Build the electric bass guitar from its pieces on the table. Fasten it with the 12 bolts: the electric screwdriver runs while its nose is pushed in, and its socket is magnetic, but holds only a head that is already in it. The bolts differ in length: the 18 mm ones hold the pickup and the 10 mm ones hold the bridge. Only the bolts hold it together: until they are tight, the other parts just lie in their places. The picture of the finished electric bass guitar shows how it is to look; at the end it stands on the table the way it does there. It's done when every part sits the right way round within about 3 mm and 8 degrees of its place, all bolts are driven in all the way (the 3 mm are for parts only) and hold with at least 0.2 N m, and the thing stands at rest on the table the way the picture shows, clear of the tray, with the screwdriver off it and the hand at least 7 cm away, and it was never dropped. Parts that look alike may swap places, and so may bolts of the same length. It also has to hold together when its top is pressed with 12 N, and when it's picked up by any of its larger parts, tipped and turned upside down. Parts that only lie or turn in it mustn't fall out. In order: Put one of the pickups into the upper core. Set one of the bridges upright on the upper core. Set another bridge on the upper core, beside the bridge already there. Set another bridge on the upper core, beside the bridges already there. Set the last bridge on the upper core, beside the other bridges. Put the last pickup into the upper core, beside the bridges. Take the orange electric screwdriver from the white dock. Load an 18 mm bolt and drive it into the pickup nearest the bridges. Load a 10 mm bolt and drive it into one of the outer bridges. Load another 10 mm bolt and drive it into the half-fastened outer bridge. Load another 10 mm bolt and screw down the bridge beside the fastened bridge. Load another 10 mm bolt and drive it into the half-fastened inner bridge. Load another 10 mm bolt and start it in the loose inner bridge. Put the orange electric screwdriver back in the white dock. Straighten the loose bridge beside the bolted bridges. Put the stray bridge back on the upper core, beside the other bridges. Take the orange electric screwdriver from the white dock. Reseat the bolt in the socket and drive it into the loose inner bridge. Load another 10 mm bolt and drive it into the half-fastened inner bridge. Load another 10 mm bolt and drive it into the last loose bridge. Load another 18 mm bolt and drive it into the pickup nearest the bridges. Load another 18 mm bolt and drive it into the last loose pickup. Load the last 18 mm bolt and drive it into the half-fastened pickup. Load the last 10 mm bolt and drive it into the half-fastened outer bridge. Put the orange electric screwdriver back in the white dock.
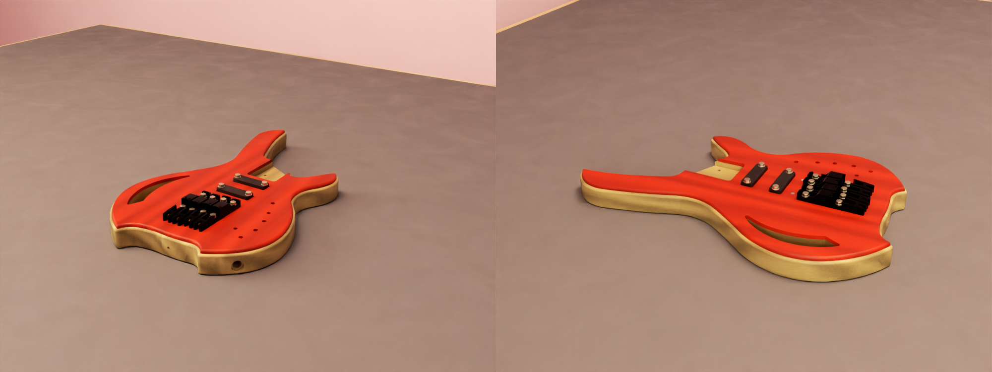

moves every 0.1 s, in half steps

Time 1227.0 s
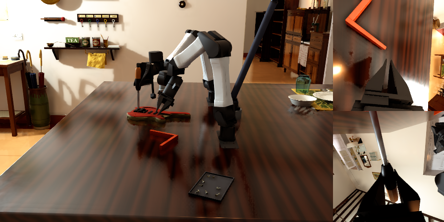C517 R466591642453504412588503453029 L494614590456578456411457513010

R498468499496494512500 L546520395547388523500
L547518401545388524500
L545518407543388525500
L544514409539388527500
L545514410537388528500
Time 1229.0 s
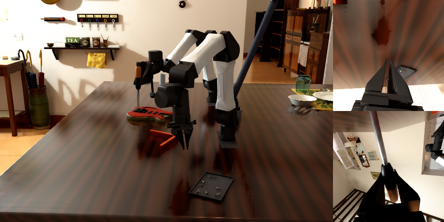C517 R466590642455503411589504455029 L521619510509597479599490493010

L529500416513378524500
L531498417513376524500
L533498418511376522500
L534500416512376521500
L535500415512374521500
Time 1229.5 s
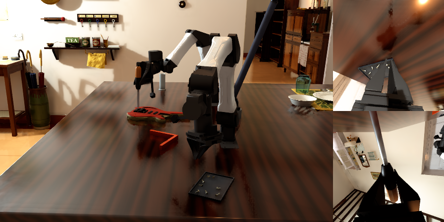C517 R466590642455503411589504455029 L529619492507599489579501561010

L537502411512374521500
L540500411512374521500
L543500410512374518500
L544502411512378518500
L546504415510386517500
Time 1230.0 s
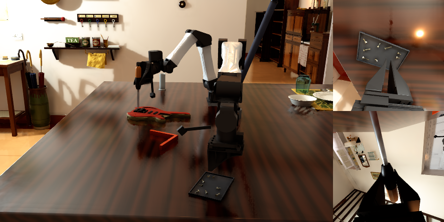C517 R466590642455503411589504455029 L538619474501600496519504598010

L544510426509404516500
L534518443506430512500
L522524464504454508500
L510524482504474505500
L502520490
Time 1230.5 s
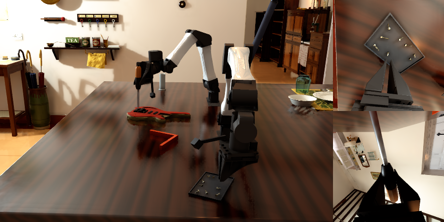C517 R466590642455503411589504455029 L545622465497600499483500599010

hold
hold
hold
hold
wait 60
L497506493
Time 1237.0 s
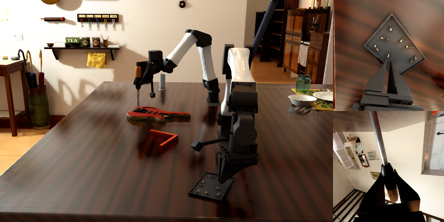C517 R466590642455503411589504455029 L545623465496600499482500598010

L495508489
L495516489
L494518491
L496518495
hold
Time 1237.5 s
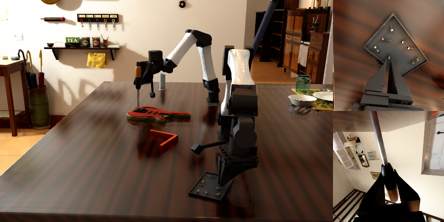C517 R466590642455503411589504455029 L544625464496600499482500598010

hold
hold
hold
hold
L497504498
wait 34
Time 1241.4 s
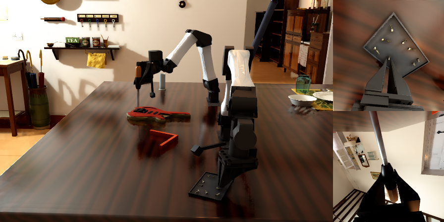C517 R466590642455503411589504455029 L544626464496600499482500598010

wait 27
L498504496
L498508496499498502503
L499512497
L499514497499498502497
L499514497
L498514496
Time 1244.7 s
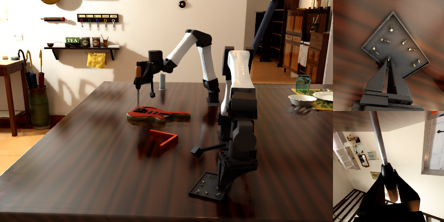C517 R466590642455503411589504455029 L545628465496600499481500598009

L498512496
L498512496
hold
L499512497
hold
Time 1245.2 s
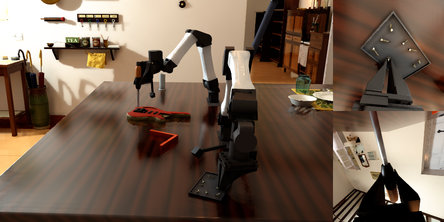C517 R466590642455503411589504455029 L544629465495600499481500598009

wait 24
L498508496
L497504498500500500500
L497502498
L497502498500500500497
hold
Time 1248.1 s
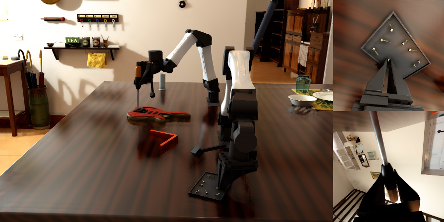C517 R466590642455503411589504455029 L544628465495600498481501598002

hold
L497504501500498500497
hold
hold
L500504500502498501506
